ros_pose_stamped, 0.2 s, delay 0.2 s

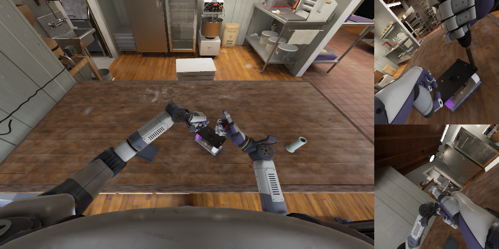R 429 -105 285, -11 98 16, 98 8 16, 0, tips 67 94 80, 21 39 73, 5 33 59, -11 30 56, -27 39 69. L 536 -77 130, 0 -16 -99, -51 85 -14, 2, tips 17 -35 107, 18 -60 108, 6 -43 74, -10 -40 66, -21 -39 60. Base. Head 0 52. Camera 125 0 698, 61 0 -79, 0 -100 0
right_pose: {position: {x: 0.4291, y: -0.1046, z: 0.2851}, orientation: {x: -0.391, y: -0.516, z: -0.555, w: 0.523}}
right_gripper: {position: 0.0000}
right_thumb: {thumb_x: 0.0675, thumb_y: 0.0943, thumb_z: 0.0796}
right_index: {index_x: 0.0213, index_y: 0.0394, index_z: 0.0733}
right_middle: {middle_x: 0.0054, middle_y: 0.0326, middle_z: 0.0594}
right_ring: {ring_x: -0.0113, ring_y: 0.0299, ring_z: 0.0563}
right_little: {little_x: -0.0273, little_y: 0.0390, little_z: 0.0688}
left_pose: {position: {x: 0.5365, y: -0.0774, z: 0.1305}, orientation: {x: 0.264, y: -0.961, z: 0.077, w: 0.020}}
left_gripper: {position: 0.0020}
left_thumb: {thumb_x: 0.0174, thumb_y: -0.0345, thumb_z: 0.1066}
left_index: {index_x: 0.0184, index_y: -0.0599, index_z: 0.1082}
left_middle: {middle_x: 0.0062, middle_y: -0.0432, middle_z: 0.0743}
left_ring: {ring_x: -0.0098, ring_y: -0.0404, ring_z: 0.0660}
left_little: {little_x: -0.0210, little_y: -0.0389, little_z: 0.0600}
base: {forward: 0.0000, left: 0.0000, turn_left: 0.000}
head: {pan: -0.001, tilt: 0.909}

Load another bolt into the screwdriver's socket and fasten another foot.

right_pose: {position: {x: 0.4295, y: -0.1046, z: 0.2825}, orientation: {x: -0.391, y: -0.507, z: -0.559, w: 0.527}}
right_thumb: {thumb_x: 0.0645, thumb_y: 0.0959, thumb_z: 0.0799}
right_index: {index_x: 0.0214, index_y: 0.0396, index_z: 0.0709}
right_middle: {middle_x: 0.0053, middle_y: 0.0348, middle_z: 0.0569}
right_ring: {ring_x: -0.0116, ring_y: 0.0314, ring_z: 0.0540}
right_little: {little_x: -0.0282, little_y: 0.0389, little_z: 0.0667}
left_pose: {position: {x: 0.5368, y: -0.0774, z: 0.1303}, orientation: {x: 0.264, y: -0.961, z: 0.077, w: 0.021}}
left_thumb: {thumb_x: 0.0174, thumb_y: -0.0339, thumb_z: 0.1070}
left_index: {index_x: 0.0184, index_y: -0.0601, index_z: 0.1084}
left_middle: {middle_x: 0.0061, middle_y: -0.0433, middle_z: 0.0748}
left_ring: {ring_x: -0.0107, ring_y: -0.0400, ring_z: 0.0660}
left_little: {little_x: -0.0208, little_y: -0.0397, little_z: 0.0595}
base: {forward: 0.0000, left: -0.0002, turn_left: 0.000}
head: {pan: -0.002, tilt: 0.908}
